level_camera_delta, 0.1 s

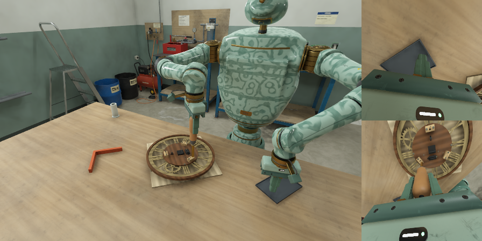R 46 389 639, 0 100 0, -24 -1 97, 34. L 324 543 474, 0 100 0, -96 0 27, 0. Base. Camera 578, -1 49 87, 100 1 0

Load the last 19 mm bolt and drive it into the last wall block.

R500504499500500500490 L499508499500500500500 B500500500
